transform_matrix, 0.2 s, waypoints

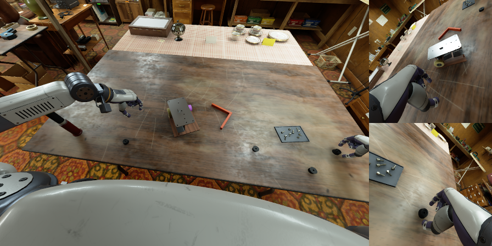R 450 -715 34, 0 0 -100, 98 -18 0, 27, tips 15 18 124, 15 77 125, 6 43 74, -10 40 66, -22 39 60. L 450 291 152, 0 0 -100, -77 64 0, 28, tips 15 -17 124, 15 -76 125, 6 -43 74, -10 -40 66, -21 -39 60. Base. Head 8 57. Camera 119 10 620, 54 8 -84, 14 -99 0
right matrix: 0.179 0.984 -0.001 0.450 0.984 -0.179 -0.002 -0.715 -0.002 0.000 -1.000 0.034; gripper: 0.027; thumb: 0.015 0.018 0.124; index: 0.015 0.077 0.125; middle: 0.006 0.043 0.074; ring: -0.010 0.040 0.066; little: -0.022 0.039 0.060
left matrix: -0.644 -0.765 0.001 0.450 -0.765 0.644 0.002 0.291 -0.003 0.001 -1.000 0.152; gripper: 0.028; thumb: 0.015 -0.017 0.124; index: 0.015 -0.076 0.125; middle: 0.006 -0.043 0.074; ring: -0.010 -0.040 0.066; little: -0.021 -0.039 0.060
base: 0.000 0.000 0.000
head: 0.141 0.995

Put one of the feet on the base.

right matrix: 0.179 0.984 -0.001 0.450 0.984 -0.179 -0.002 -0.713 -0.002 -0.001 -1.000 0.020; little: -0.021 0.039 0.060
left matrix: -0.644 -0.765 0.001 0.450 -0.765 0.644 0.003 0.291 -0.003 0.001 -1.000 0.152; index: 0.016 -0.076 0.125; middle: 0.006 -0.043 0.075; ring: -0.010 -0.040 0.067; little: -0.021 -0.039 0.059
